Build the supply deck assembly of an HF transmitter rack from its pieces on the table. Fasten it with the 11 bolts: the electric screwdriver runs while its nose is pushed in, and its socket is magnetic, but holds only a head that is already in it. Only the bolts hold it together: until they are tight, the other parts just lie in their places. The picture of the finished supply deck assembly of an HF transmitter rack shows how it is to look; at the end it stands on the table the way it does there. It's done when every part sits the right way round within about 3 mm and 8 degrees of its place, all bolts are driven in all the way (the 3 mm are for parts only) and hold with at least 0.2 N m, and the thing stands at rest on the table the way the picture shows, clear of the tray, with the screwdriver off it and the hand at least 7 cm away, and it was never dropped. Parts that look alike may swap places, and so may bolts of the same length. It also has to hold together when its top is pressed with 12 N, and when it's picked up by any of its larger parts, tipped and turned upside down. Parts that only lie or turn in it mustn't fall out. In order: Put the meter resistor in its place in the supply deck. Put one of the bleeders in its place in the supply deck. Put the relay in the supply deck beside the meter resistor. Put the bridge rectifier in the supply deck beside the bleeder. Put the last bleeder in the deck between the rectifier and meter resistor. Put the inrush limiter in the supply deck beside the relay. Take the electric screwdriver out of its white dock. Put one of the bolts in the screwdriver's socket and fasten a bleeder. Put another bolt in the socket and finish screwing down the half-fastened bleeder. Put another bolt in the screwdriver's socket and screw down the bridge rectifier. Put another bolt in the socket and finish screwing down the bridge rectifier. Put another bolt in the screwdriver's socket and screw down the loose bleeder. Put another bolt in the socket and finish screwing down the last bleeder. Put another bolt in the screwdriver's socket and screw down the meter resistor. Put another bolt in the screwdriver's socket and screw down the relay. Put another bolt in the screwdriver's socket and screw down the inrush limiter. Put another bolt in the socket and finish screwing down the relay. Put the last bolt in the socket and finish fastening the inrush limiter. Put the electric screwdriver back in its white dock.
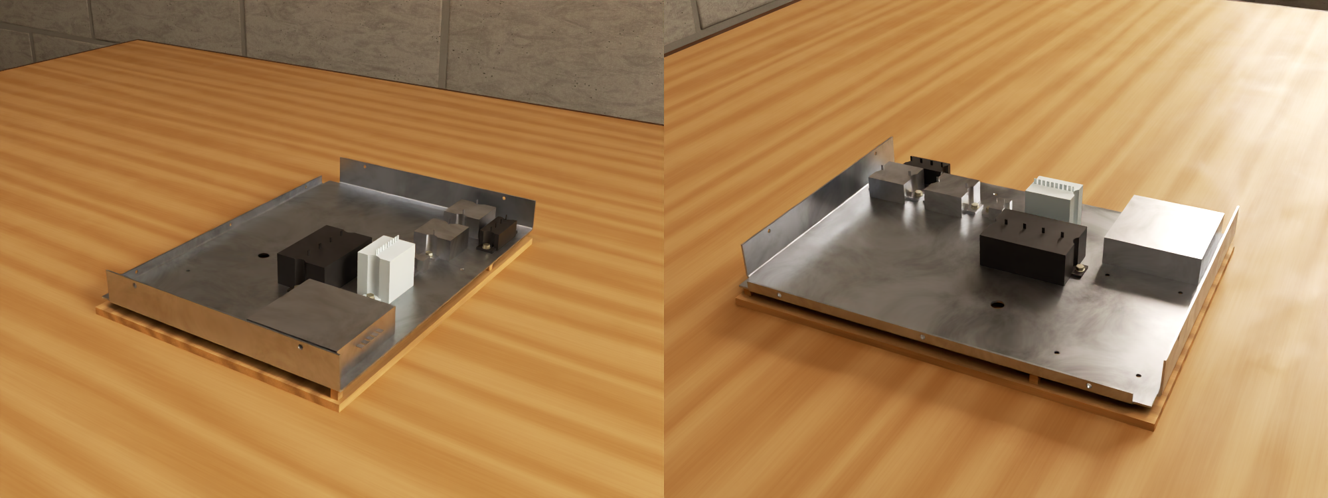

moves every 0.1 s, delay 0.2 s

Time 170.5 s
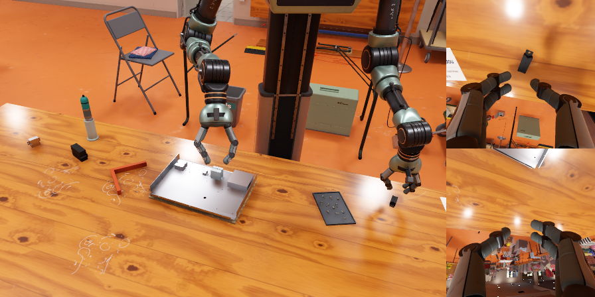C535 R496646445503582444600500505033t500474645i512525647m488525647e477599555 L646694474515598516404511526031t500525646i512476647m488477646e631608538

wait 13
L500500500
L500507501499498501500
L500515502499496502500
L501518503
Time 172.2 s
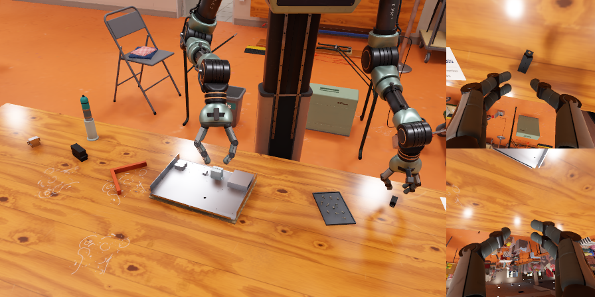C535 R496646445503582444600500505033t500474645i512525647m488525647e477599555 L646695474515598516404510525031t500525646i512476647m488477646e632608538

L502517502500498501500
L502513503500499500500
L502509502
L501505502
